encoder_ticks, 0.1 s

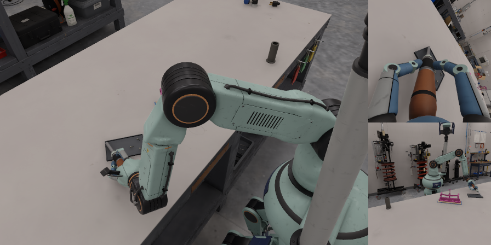R joints -44 56 106 -113 70 -127, 505 255 58, 89 -31 -35, -17 -91 37, 22, tips 0 -25 145, 14 7 144, -15 7 144. Torso joints 253. Base. Camera -19 567 836, 42 -54 -73, -79 -61 -1
1543,2687,3253,763,2849,606,22,0,-25,145,14,7,144,-15,7,144,253,0,0,2048

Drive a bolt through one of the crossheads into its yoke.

1543,2684,3250,768,2845,398,7,-1,6,127,-5,-11,128,9,-17,123,253,0,0,2048
